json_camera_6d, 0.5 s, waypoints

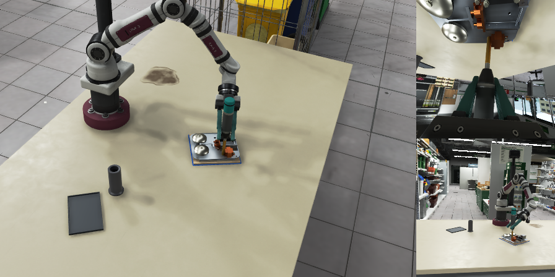R 58 -6 1483, -6 97 -25, 100 7 3, 33. Camera 1820, 7 -76 -64
{"arm": {"position": [0.058, -0.006, 1.483], "rotation": [-0.045, 0.249, 0.968, 0.997, 0.069, 0.029], "gripper": 0.033}}

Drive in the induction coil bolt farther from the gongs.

{"arm": {"position": [0.090, -0.031, 1.465], "rotation": [-0.043, 0.260, 0.965, 0.997, 0.067, 0.026], "gripper": 0.000}}
